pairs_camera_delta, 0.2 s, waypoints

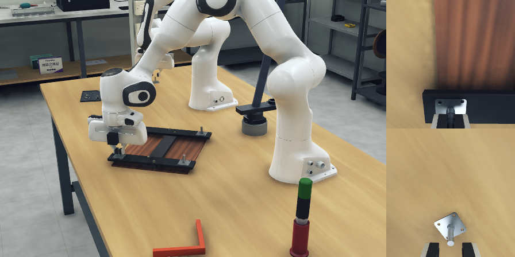R -195 -280 2591, 1 92 39, 97 9 -23, 26. L -255 75 1737, 2 91 41, 97 8 -22, 7. Camera 789, -1 -92 -39

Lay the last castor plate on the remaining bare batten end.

R: position x=+0 y=+9 z=+4 rotation rx=+0.0 ry=+0.2 rz=+0.1 | L: position x=+0 y=+1 z=+0 rotation rx=+0.1 ry=+0.0 rz=+0.0 grip=-7
